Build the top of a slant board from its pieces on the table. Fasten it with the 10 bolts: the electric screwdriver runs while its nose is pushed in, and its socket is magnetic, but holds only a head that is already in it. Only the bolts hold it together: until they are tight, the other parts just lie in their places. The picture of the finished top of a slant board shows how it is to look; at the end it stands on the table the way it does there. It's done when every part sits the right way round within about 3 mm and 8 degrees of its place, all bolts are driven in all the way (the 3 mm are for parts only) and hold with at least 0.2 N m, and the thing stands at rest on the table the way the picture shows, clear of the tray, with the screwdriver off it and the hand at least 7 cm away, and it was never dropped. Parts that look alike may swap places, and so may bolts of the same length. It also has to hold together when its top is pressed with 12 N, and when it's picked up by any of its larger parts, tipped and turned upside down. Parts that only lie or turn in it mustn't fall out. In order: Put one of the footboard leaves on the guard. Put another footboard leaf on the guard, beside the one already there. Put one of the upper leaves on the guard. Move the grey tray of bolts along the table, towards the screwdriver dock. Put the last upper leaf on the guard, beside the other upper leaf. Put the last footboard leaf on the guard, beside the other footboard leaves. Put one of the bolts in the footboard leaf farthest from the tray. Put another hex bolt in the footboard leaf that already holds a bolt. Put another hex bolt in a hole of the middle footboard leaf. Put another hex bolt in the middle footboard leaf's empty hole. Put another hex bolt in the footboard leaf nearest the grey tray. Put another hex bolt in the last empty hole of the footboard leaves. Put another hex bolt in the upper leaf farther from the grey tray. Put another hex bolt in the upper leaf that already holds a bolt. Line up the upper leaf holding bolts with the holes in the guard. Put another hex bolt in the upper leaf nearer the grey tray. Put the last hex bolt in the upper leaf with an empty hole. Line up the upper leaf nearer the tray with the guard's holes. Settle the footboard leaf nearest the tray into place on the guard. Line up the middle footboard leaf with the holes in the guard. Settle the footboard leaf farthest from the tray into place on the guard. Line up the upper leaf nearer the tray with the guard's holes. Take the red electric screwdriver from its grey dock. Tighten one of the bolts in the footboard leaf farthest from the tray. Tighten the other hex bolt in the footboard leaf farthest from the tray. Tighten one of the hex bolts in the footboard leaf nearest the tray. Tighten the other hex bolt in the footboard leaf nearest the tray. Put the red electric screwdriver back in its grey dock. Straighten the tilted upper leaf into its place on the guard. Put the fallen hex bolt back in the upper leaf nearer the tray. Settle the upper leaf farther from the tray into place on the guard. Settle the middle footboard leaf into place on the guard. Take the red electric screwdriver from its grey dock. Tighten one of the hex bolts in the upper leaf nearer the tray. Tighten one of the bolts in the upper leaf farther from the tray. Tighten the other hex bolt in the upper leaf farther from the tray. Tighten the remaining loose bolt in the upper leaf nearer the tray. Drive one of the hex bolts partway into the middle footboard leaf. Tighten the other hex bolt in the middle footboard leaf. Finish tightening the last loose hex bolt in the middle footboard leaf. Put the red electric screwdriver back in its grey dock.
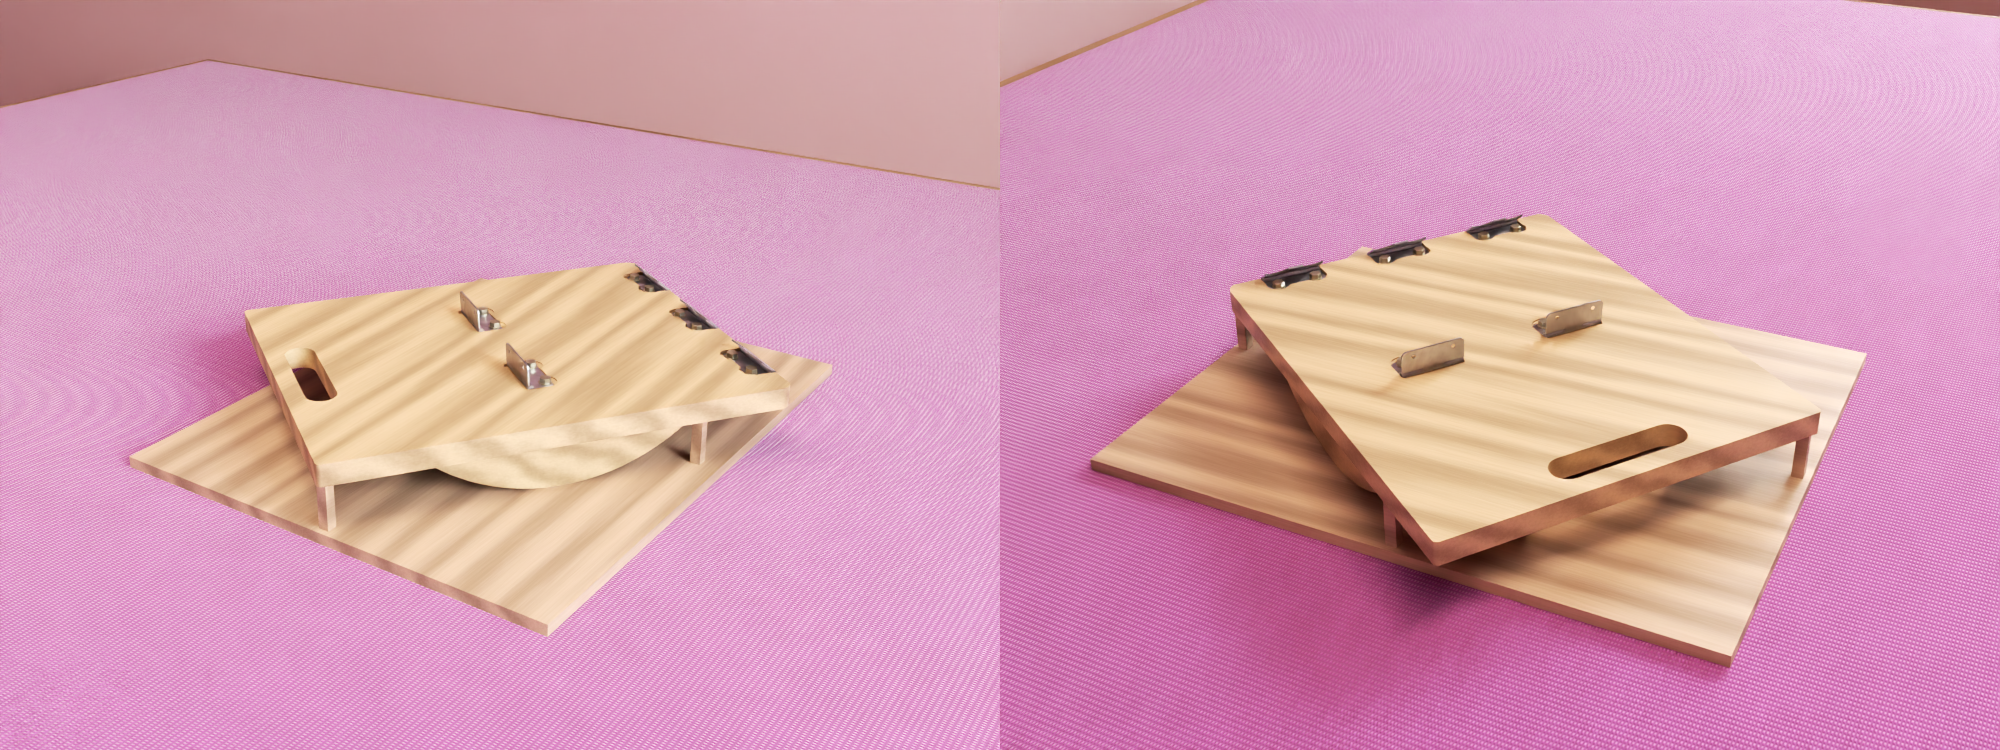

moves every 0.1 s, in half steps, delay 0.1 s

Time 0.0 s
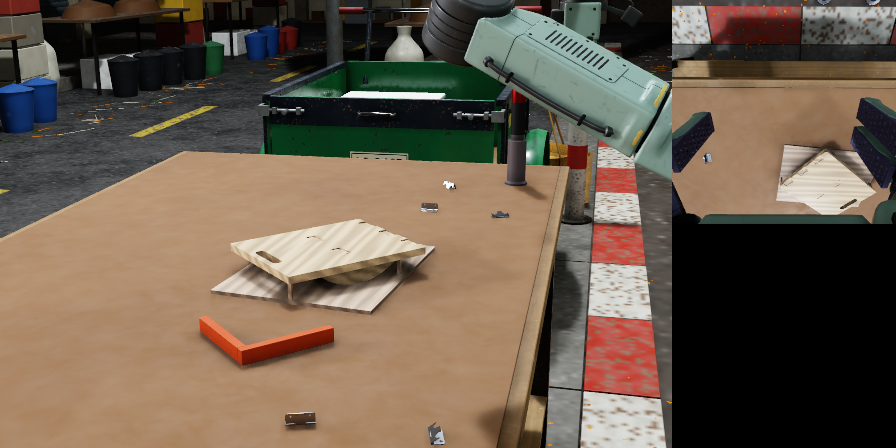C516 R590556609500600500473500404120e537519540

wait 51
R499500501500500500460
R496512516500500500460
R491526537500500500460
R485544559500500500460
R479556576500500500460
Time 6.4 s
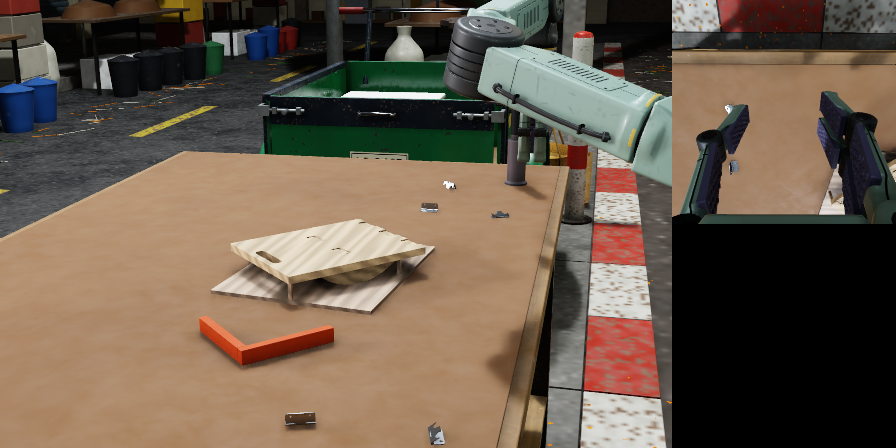C516 R580584646500600499473499404066e547535564

R476562587
R473558582
R478546566
R485532548
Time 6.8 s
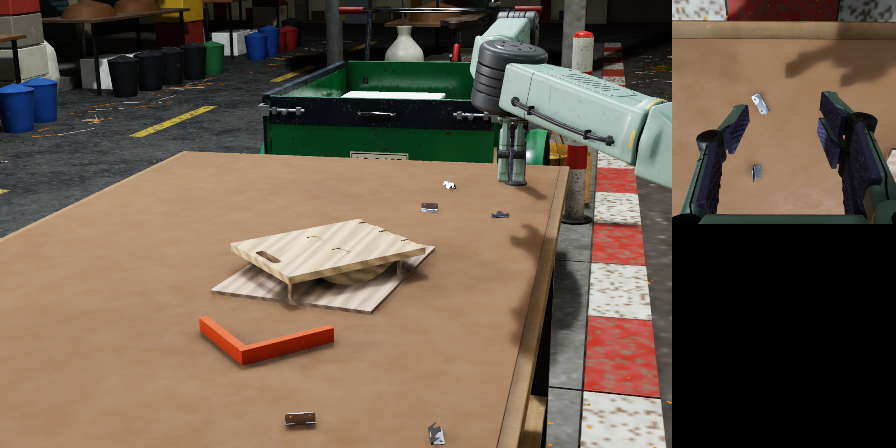C516 R575597664500600499473499404066e558543576

R493516530
R497506511
hold
hold
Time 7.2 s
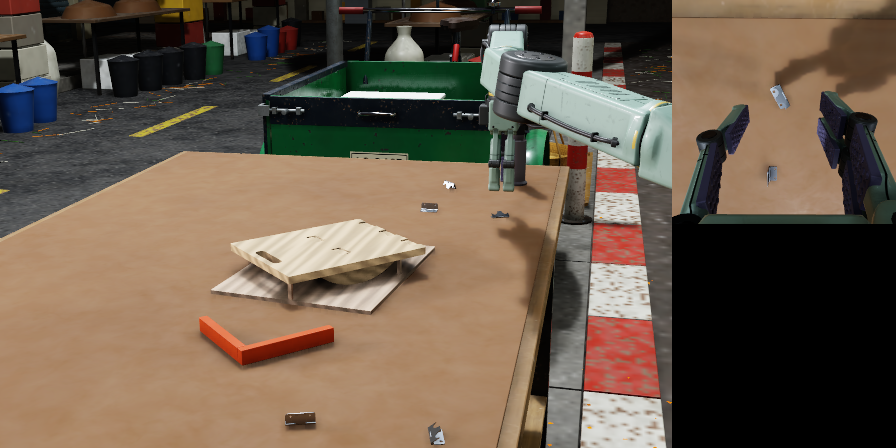C516 R573601670500600499473499404066e565547581

hold
hold
hold
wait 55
R500502503500492500479
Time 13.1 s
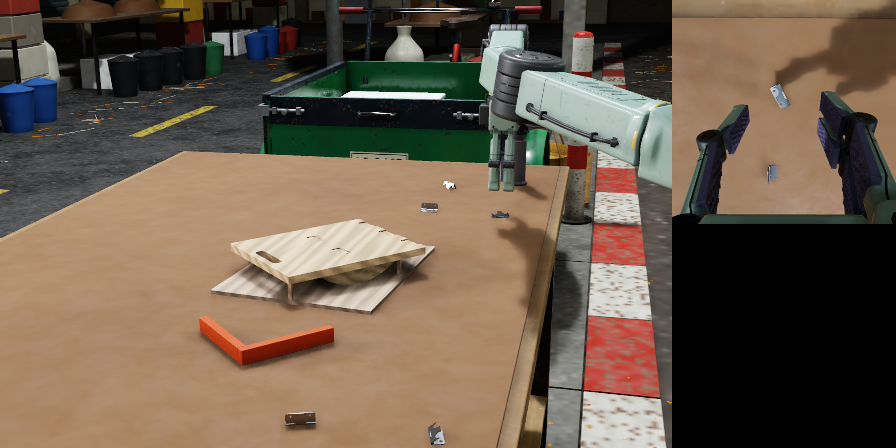C516 R573601670500600500473500404066e565546580

R501506504500474500500
R503510506500454500500
R501510507500438500500
R501512507500426500500
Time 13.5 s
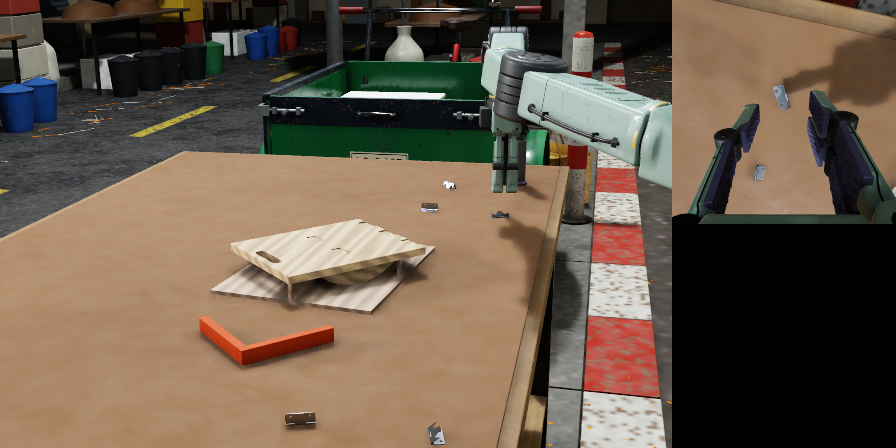C516 R574602671500600500495500400044e566547581

R500514506500418500500
R499514504500420500500
R499514504500420500500
R501514504501420501500
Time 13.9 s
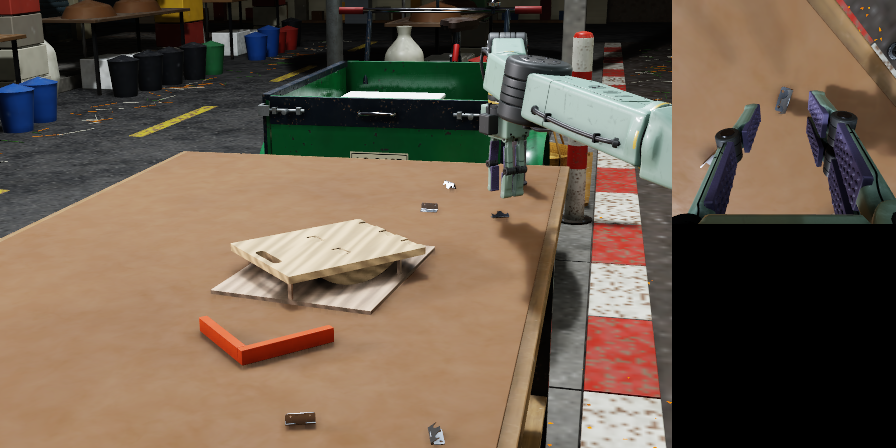C516 R573605672500600500551500414045e567548582

R499514504501418501500
R497512503500418500500
R496510501500418500500
R497510503500420500500
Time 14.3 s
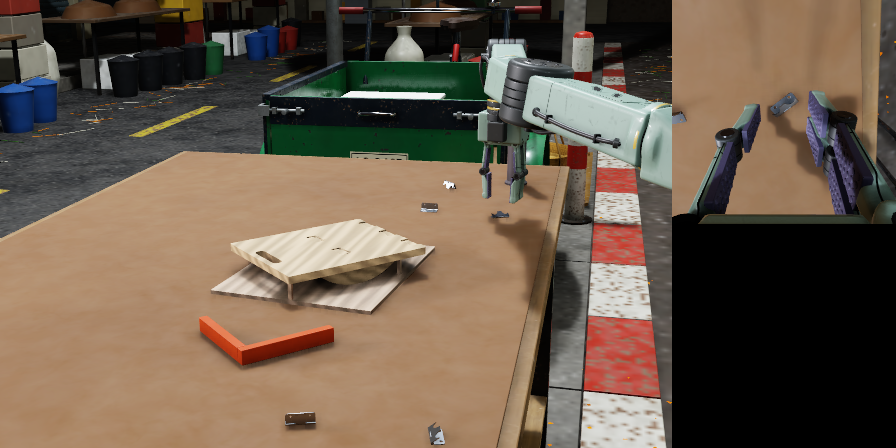C516 R573608673500600500590500457045e568549583

R496510501500422500500
R497510500500434500500
R497508500500452500500
R497504500500470500500
